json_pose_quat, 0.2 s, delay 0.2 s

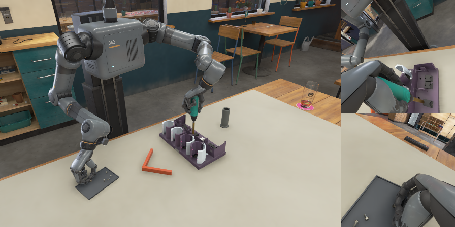R 332 -411 2, 26 5 -97, -4 -100 -6, 0, tips 18 39 107, 24 51 109, 6 43 75, -13 40 66. L 488 100 175, 14 -2 -99, 86 50 11, 28, tips 17 -26 123, 26 -70 124, 6 -69 124, -14 -43 56. Base. Camera 1042 -695 731, -57 64 -51, 75 66 -1
{"right": {"position": [0.332, -0.411, 0.002], "rotation": [0.029, -0.991, 0.022, -0.128], "gripper": 0.000, "thumb": [0.018, 0.039, 0.107], "index": [0.024, 0.051, 0.109], "middle": [0.006, 0.043, 0.075], "ring": [-0.013, 0.040, 0.066]}, "left": {"position": [0.488, 0.100, 0.175], "rotation": [0.065, 0.501, 0.863, 0.026], "gripper": 0.028, "thumb": [0.017, -0.026, 0.123], "index": [0.026, -0.070, 0.124], "middle": [0.006, -0.069, 0.124], "ring": [-0.014, -0.043, 0.056]}, "base": [0.000, 0.000, 0.000]}

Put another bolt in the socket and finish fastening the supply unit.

{"right": {"position": [0.331, -0.412, -0.001], "rotation": [0.030, -0.991, 0.023, -0.127], "thumb": [0.018, 0.040, 0.106], "index": [0.024, 0.049, 0.107], "middle": [0.006, 0.044, 0.070], "ring": [-0.013, 0.040, 0.062]}, "left": {"position": [0.488, 0.102, 0.176], "gripper": 0.012, "thumb": [0.019, -0.052, 0.114], "index": [0.027, -0.057, 0.121], "middle": [0.005, -0.057, 0.120], "ring": [-0.013, -0.042, 0.057]}}
